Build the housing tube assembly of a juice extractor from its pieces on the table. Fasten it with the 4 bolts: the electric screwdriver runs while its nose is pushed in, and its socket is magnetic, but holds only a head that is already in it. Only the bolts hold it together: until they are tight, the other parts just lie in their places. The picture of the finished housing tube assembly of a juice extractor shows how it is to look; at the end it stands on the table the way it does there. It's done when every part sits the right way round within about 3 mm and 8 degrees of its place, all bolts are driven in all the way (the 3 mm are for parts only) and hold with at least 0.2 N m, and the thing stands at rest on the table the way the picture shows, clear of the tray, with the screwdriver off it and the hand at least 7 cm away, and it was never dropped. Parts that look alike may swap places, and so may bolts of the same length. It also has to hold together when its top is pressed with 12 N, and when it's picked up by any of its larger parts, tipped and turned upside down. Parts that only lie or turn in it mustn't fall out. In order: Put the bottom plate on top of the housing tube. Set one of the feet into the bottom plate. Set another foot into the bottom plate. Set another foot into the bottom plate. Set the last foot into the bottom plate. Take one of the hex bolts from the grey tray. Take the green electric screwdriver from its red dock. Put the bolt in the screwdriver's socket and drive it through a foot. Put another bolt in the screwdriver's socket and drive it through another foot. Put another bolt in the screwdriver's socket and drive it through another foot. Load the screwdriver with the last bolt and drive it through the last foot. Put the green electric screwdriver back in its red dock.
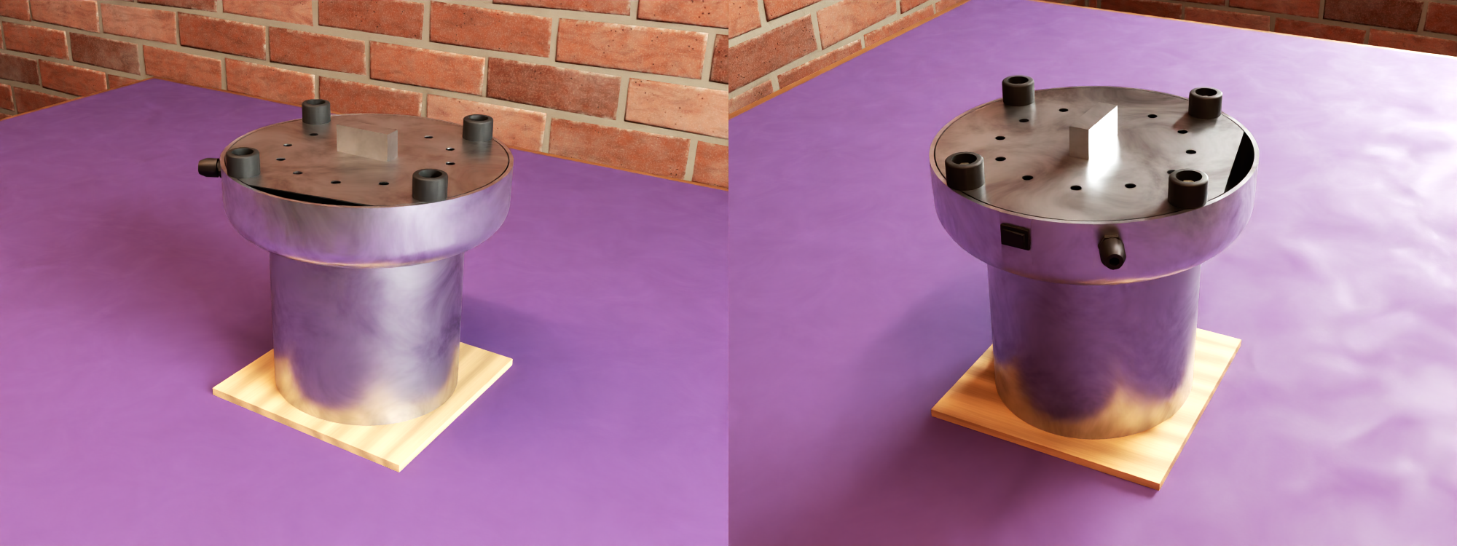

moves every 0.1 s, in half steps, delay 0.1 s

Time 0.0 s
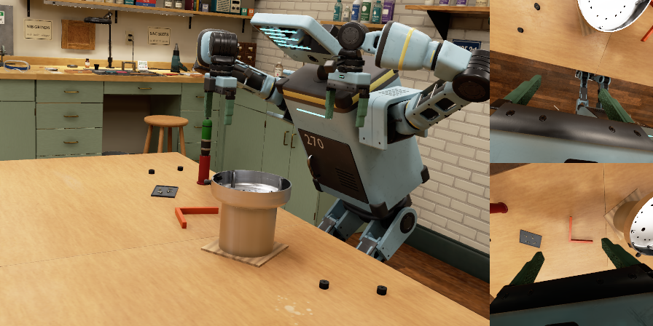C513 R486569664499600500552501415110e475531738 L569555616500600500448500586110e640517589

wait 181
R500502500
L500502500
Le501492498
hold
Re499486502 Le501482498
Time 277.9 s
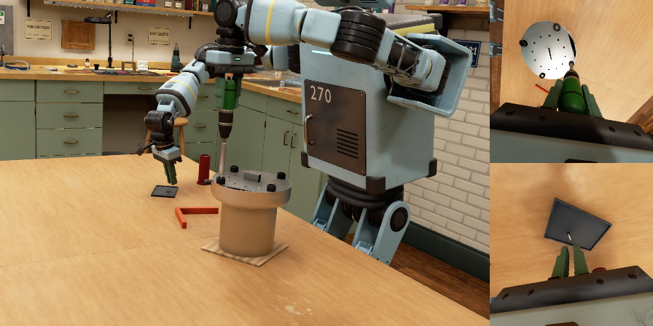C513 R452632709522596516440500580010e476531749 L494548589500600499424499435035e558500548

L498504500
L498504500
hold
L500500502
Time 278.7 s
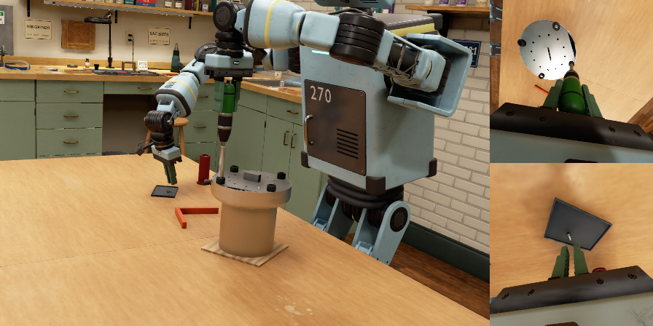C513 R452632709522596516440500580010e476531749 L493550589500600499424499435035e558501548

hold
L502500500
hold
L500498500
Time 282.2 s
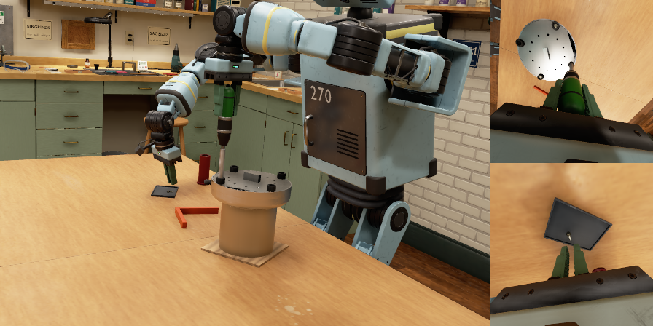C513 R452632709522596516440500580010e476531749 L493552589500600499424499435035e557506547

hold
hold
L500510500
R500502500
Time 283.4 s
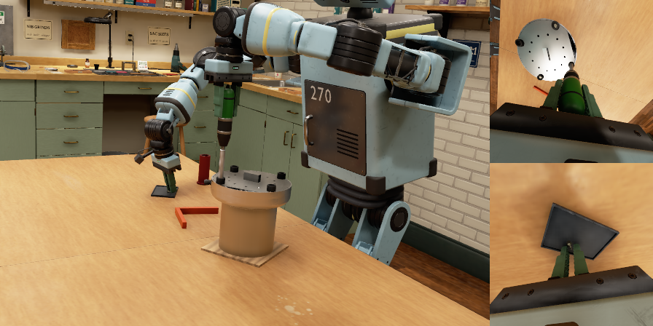C513 R452639709522596516440500580010e475535746 L493553589500600499424499435035e557506547

R500500500500500500497
hold
L500510500
R498502499499500504500
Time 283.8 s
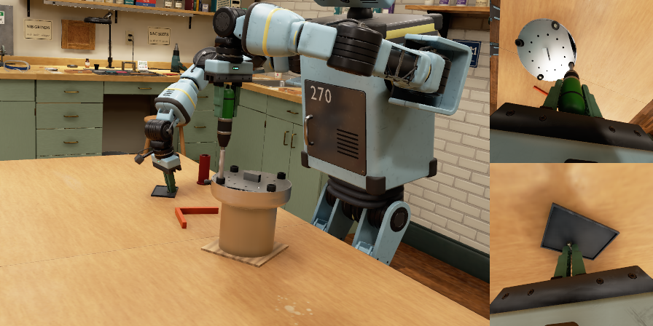C513 R452639709522596516440500580005e475535746 L493553589500600499424499435035e557507547

R495502497494500508500
R496500499491498513500
R494500499488500519500e511484530 L500510500
R493502498483500523500
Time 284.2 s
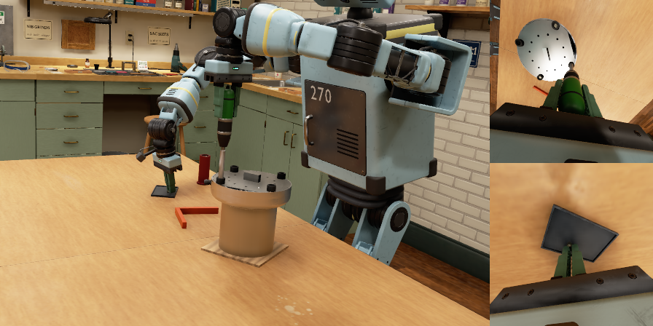C513 R451639709515598512440500580005e476534749 L493553589500600499424499435035e557507547

R493504498481500525500
R495504497486500520500
hold
R500500498
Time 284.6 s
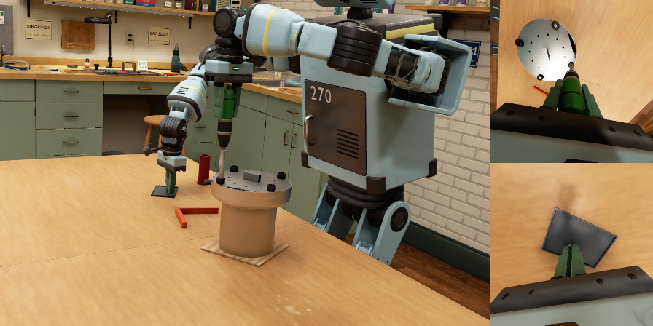C513 R450640709500600501440499580005e479532756 L493553589500600499424499435035e557507547

L500510498
hold
hold
hold
R498502500
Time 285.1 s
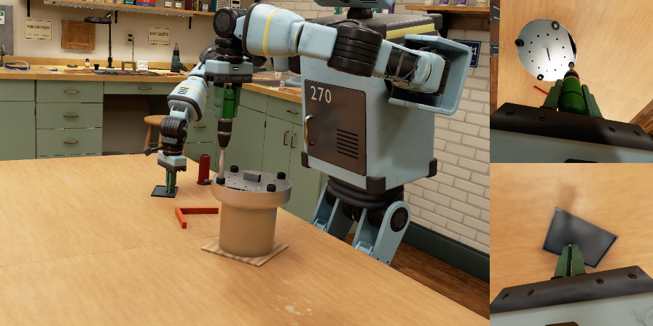C513 R450640709500600501440499580005e480532756 L493553589500600499424499435035e557507547

R498504500
R500504500
R500500500
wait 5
R500500498500500500495
hold
hold
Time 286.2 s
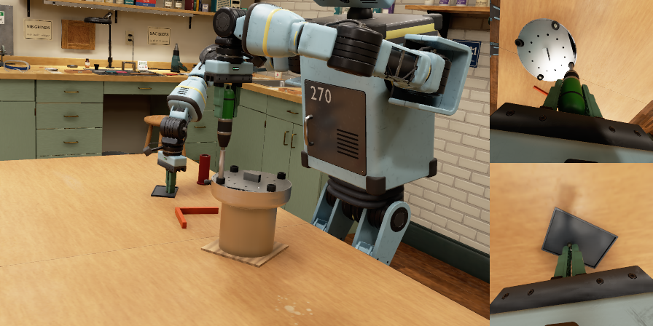C513 R450640709500600501440499580004e480532756 L493553589500600499424499435035e557507547

hold
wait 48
R498500500 L500508500
R498492500 L500500500
R500478498500498498500 L500490500
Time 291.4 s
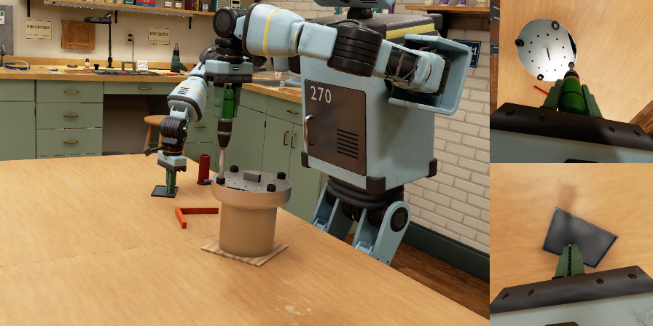C513 R450640709500600501440499580003e480532756 L493553589500600499424499435035e557507547

R503462489495492497500 L500474500500502500500
R510448475491484496500 L500462502502508501500
R516440455485474496500 L500462508505522505500
R523440435478464493500 L500480516508536506500
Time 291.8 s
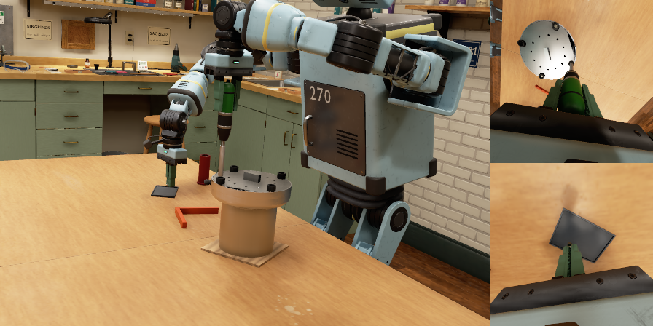C513 R450634707501600498437502578003e481529760 L493549589500600500423500436035e557504547

R526442420471456493500 L495490524511550510500
R528444411468450494500 L495494528512560514500
R529446408464448496500 L495498530513566518500
R531448408463446499500e490494484 L497498532513566519500
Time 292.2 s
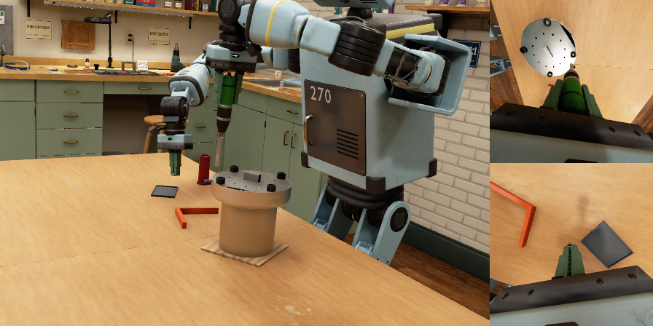C513 R456619690510597479416519550003e482527761 L492545594493599508405496468035e558506546

R531452408459446502500 L499500529511566520500
R531452408458446504500 L496498528508566523500
R533456408456448507500 L496502528508564525500
R533454406455450509500 L497500530507564527500
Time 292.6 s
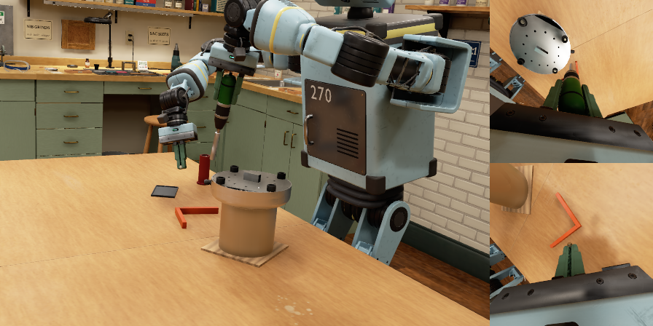C513 R463608670522588458404527505003e479527757 L492545600485597522403482516035e560511544

R534456405455454511500 L497500530505562530500
R535460409458458512500e483518463 L497500530505560530500
R534462413462464511500 L497500530503558530500
R530466421467470510500 L497500530503552528500
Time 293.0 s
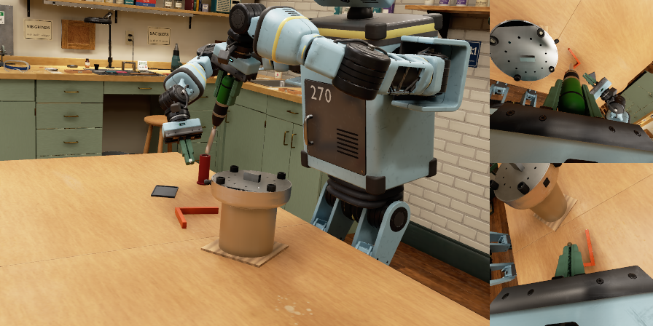C513 R471598650534574441408514465003e476531750 L491546607478591535427461556035e561517542

R524476439477480508500 L498498525501538522500
R520482456485488506500 L500498518501522514500
R514484472490492502500 L500498510502510508500
R508484484 L500498502
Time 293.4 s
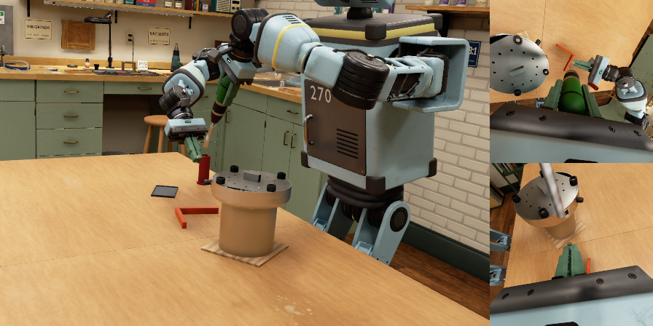C513 R476592636540564435414501448003e474534743 L490546612475587542453451573035e561521542

R506484490
R506482492
R505486495
R503490495
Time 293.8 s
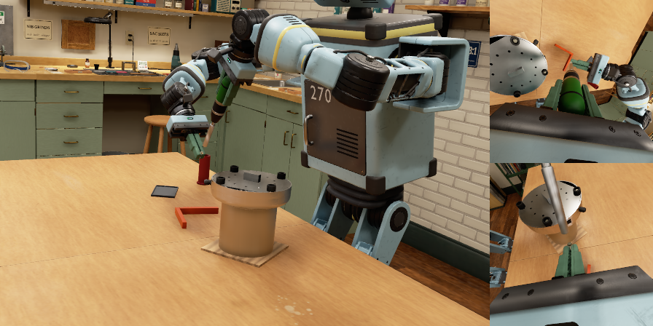C513 R478589633541563434415500447003e473534741 L490546612474586543455450574035e561522542

hold
hold
R500500500
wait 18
R500500500500500500504
R502496500
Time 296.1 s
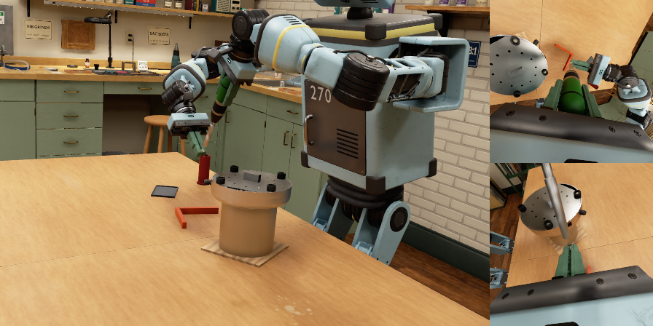C513 R478588632541563434415500447003e473533741 L490546612474587543455450574035e561522542

R503492497
R503490497
R503492497
R503492497
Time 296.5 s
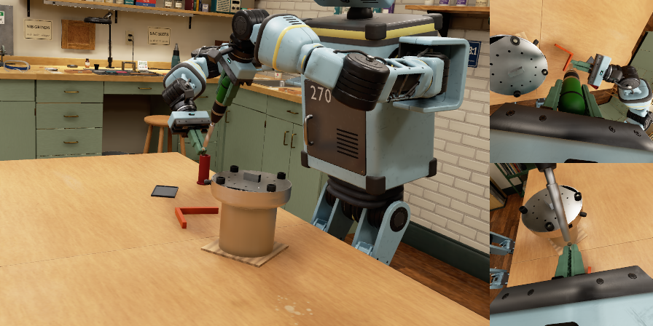C513 R479586632541563434415500447003e473533741 L490546612474587543455450574035e561522542

R501492498
R501494498
R501494498
R501494498
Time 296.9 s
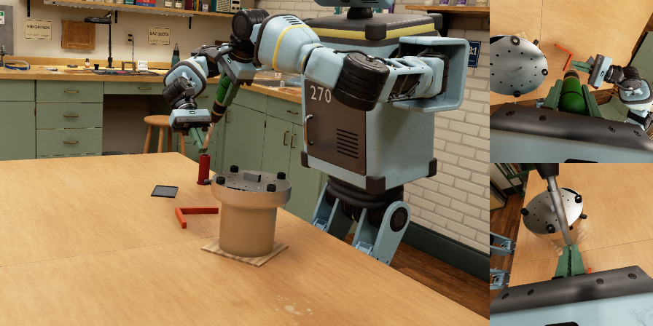C513 R479585631541563434415500447003e472532741 L490546612474587543455450574035e561522542

R503492495
R503490495
R503488495
R504488493
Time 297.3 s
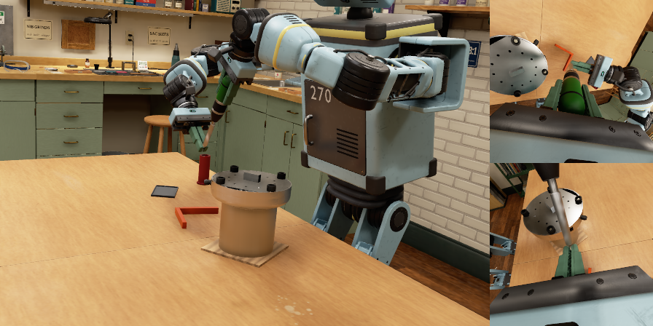C513 R479584631541564435415500447003e472531740 L490545612474587543455450574035e561522542

R504488493
hold
hold
R501498498
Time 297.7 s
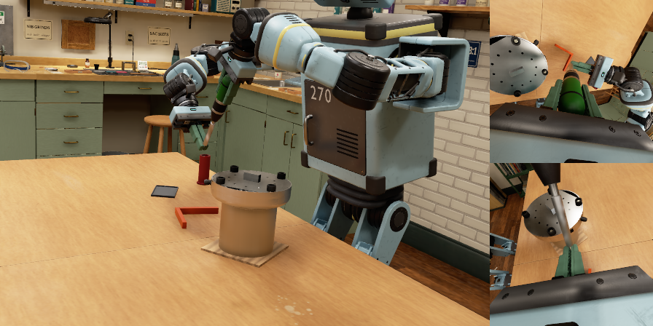C513 R480583630541564435415500447002e472531740 L491545612474587543455450574035e561521542

R500502500498500500500
R500504502
R499504502
hold
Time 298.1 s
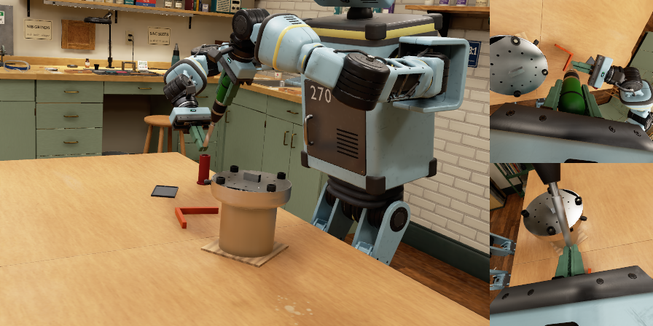C513 R479583630541564435415500447002e472531740 L490546612474587543455450574035e561522542

hold
hold
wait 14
R500502500500500500515
R500502500500500500509
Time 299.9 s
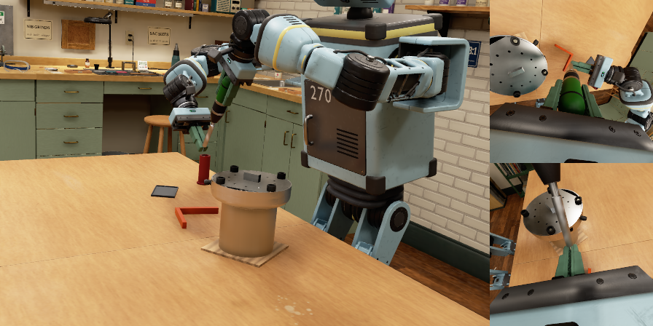C513 R479584630541564434415500447004e472531740 L490546612474587543455450574035e561522542

R502500500
hold
R500498502
R496494507
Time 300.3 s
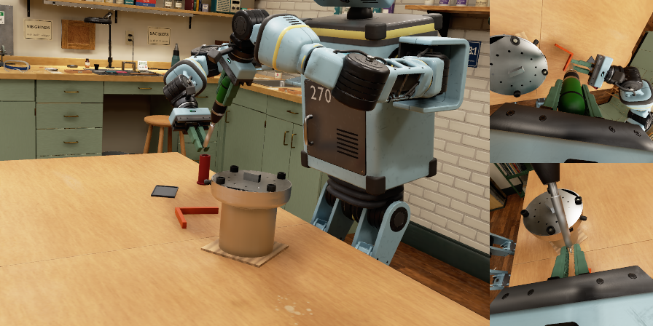C513 R479584630541564434415500447011e472531740 L490546612474587543455450574035e561522542

R491486515
R486478526e505482521
R476474539 L501494498
R467478558 L503486495
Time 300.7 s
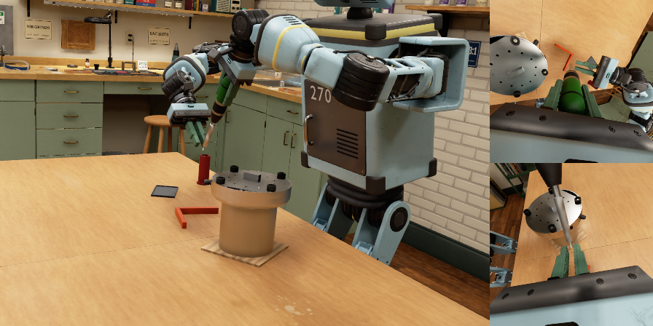C513 R477580635541564434415500447011e473530743 L490546612474587543455450574035e561522542

R459484570 L512476491496508501500
R458494574 L530466489488520503500
R459498568 L551460488481534505500
R467500558 L568460492475548506500
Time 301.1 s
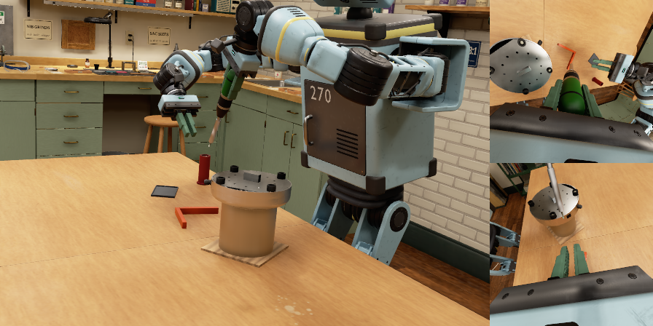C513 R468578649541564434415500447011e477528753 L495540610478589540463454581035e562519541

R474500544 L578464498468556506500e507456496
R484500529 L583472502466562504500
R490500517 L585480504465562500500
L586488506467562498500
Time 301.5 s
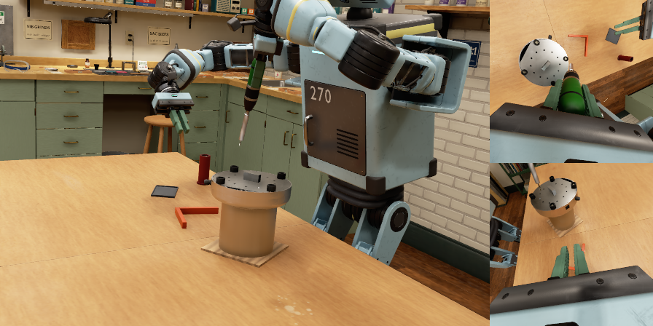C513 R463577658541564434415500447011e480528758 L512534610489596525503475597035e563510540

L584496506468558495500e502448510
R500500500 L578508508469552493500e504446509
L564518507476540494500e504454509
L536526506486526495500e503472505
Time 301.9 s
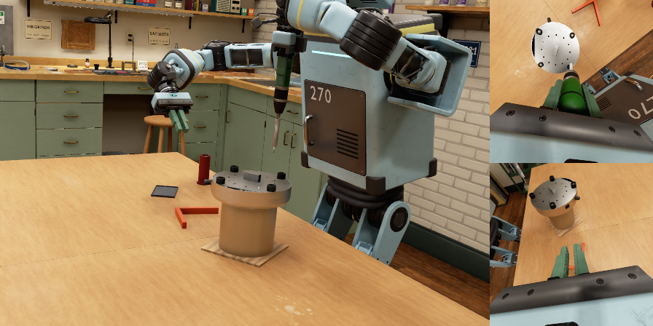C513 R463577658541564434415500447011e480528759 L529534611498600505542496591035e564501542

L515528501493512498500
L504524499498504499500
L500522500
L498518500
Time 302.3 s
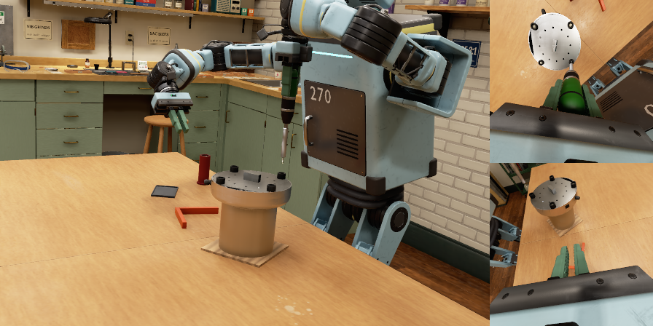C513 R462577658541564434415500447011e480528759 L532540611501600500549500587035e564499543

L500516500
L500514502
L500510500
hold
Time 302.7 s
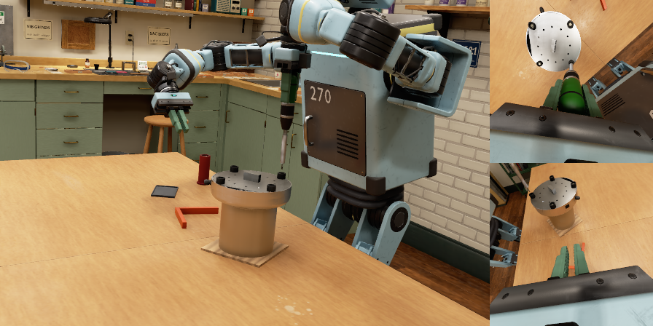C513 R463577658541564434415500447011e480528759 L532544612501600500549500587035e563501543

hold
hold
hold
hold
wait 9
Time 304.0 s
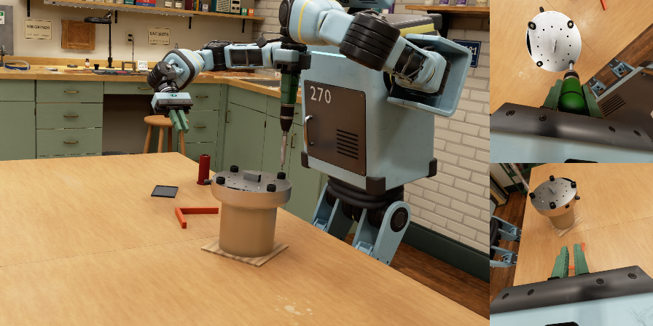C513 R463577658541564434415500447011e480528759 L532544612501600500549500587035e563502542

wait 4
L502500500
L502504500
L502506500
L500506500
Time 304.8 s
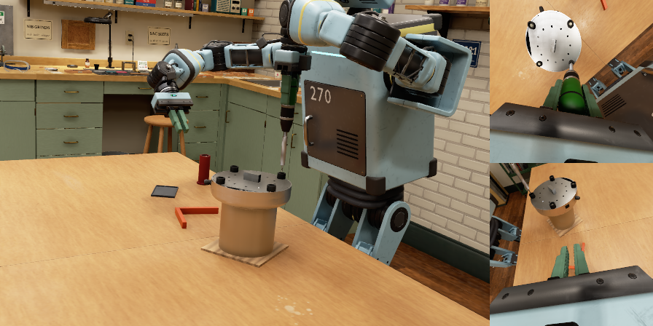C513 R463577658541564434415500447011e480528759 L532545611501600500549500587035e563502542

L500508500
L500508500
L500506500
L500504500
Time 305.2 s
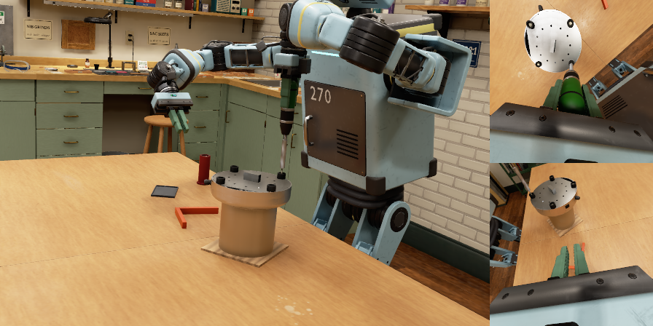C513 R462577658541564434415500447011e480528759 L532547611501600500549500587035e563503542

L500504500
L500504500
L500504500
L500504502
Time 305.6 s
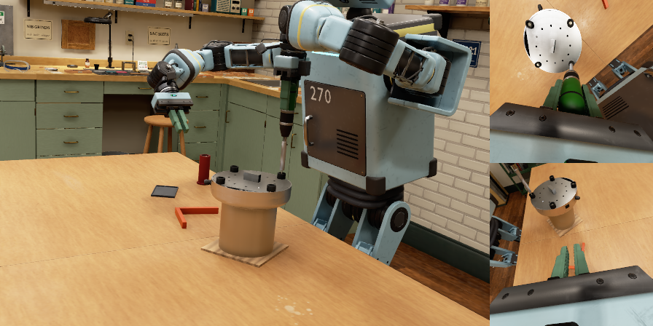C513 R463577658541564434415500447011e480528759 L532549611501600500549500587035e563504542

L500502502
L500502502
hold
L500500500
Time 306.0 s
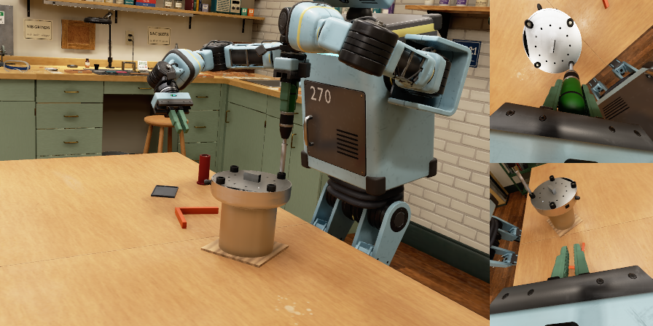C513 R462577658541564434415500447011e480528759 L532550612501600500549500587035e563505542

L500500500e502494501
hold
L500500500
hold
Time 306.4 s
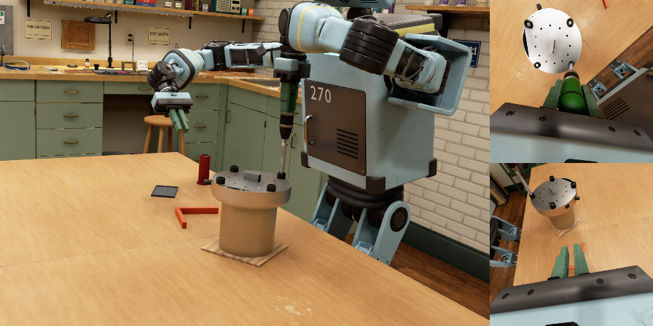C513 R462577658541564434415500447011e480527759 L532550612501600500549500587035e563504542

L500500500
hold
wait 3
L500500500
L500504500
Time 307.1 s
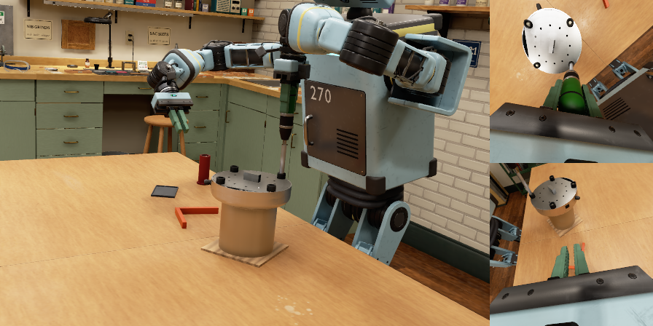C513 R463577658541564434415500447011e480528759 L532550612501600500549500587035e563504542

L502508500
L500510500
L500510500
L500506500
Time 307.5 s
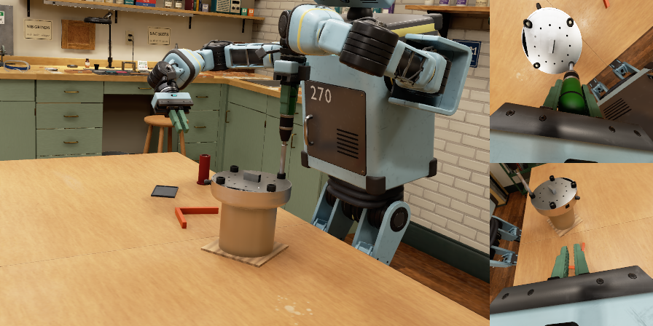C513 R463577658541564434415500447011e480527759 L532551612501600500549500587035e563505542

hold
L500506500
L500508500
hold
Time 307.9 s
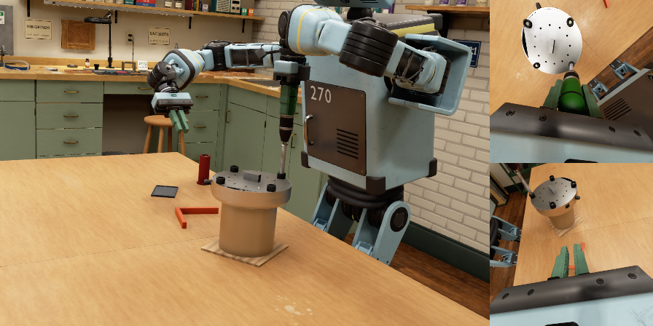C513 R463578658541564434415500447011e480528759 L532551612501600500549500587035e563505542

hold
hold
L502508500
hold
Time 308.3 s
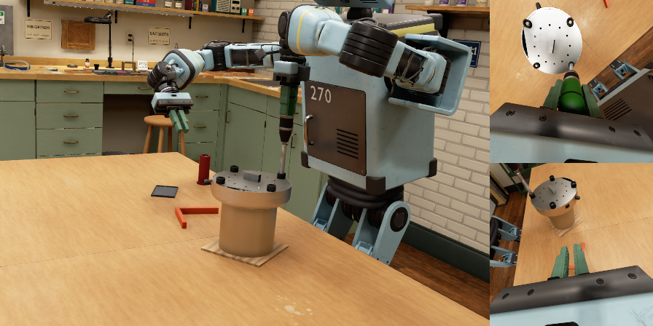C513 R463578658541564434415500447011e480528759 L532552612501600500549500587035e563505542

hold
L500506500
hold
hold
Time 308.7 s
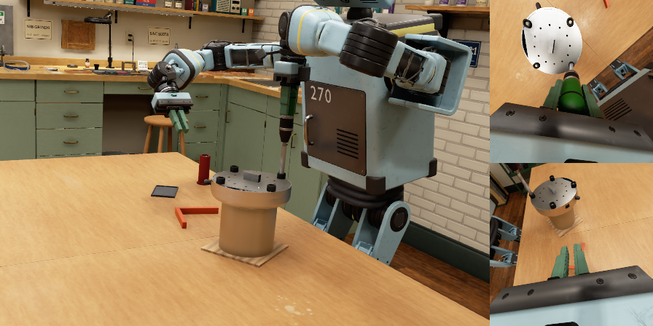C513 R463577658541564434415500447011e480528759 L532552612500600500549500587035e563505542

hold
hold
L500508500
hold
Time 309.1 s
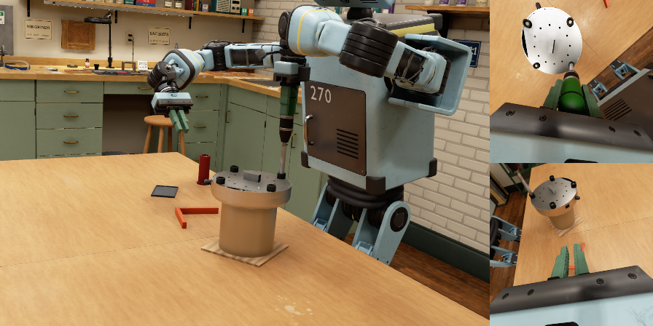C513 R463577658541564434415500447011e480528759 L532552612500600500549500587035e563505542

hold
hold
L500508500
hold
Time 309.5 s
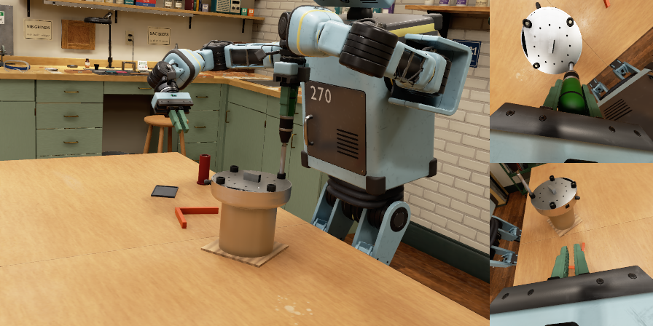C513 R463577658541564434415500447011e480528759 L532552612500600500549500587035e563506542

hold
hold
L500508500
hold
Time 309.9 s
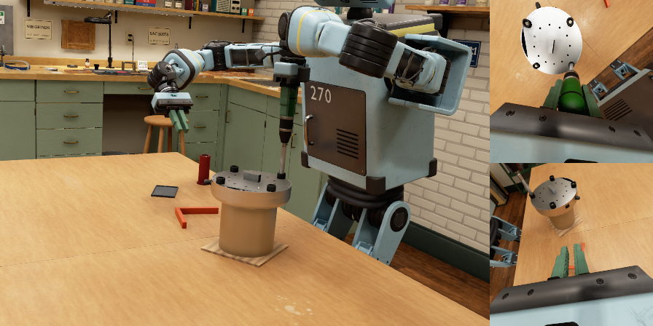C513 R463577658541564434415500447011e480528759 L532552612501600500549500587035e563506542

hold
hold
hold
hold
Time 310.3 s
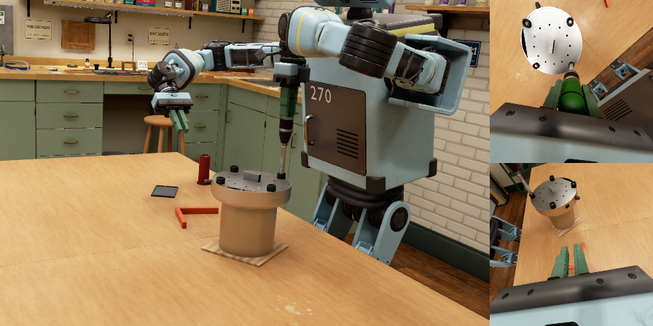C513 R463577658541564434415500447011e480528759 L532553612501600500549500587035e563506542

Le474606511
hold
L500510498
L500508500500500500500
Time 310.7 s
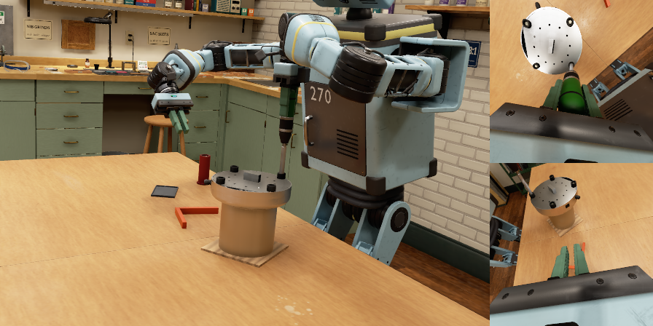C513 R463578658541564435415500447011e480528759 L532553612501600500549500587035e559518543

L502508500
hold
L500508500
hold
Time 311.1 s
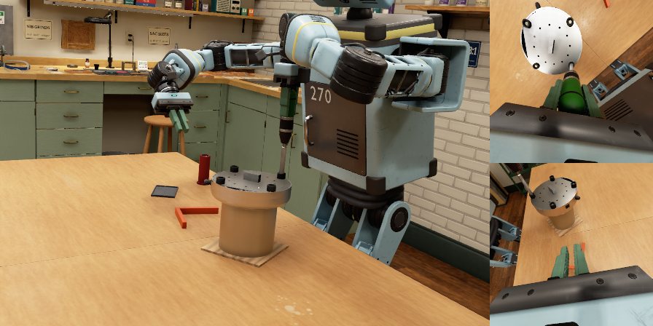C513 R463577658541564434415500447011e480528759 L532553612500600500549500587035e560519543

L500508500
hold
hold
L500508500
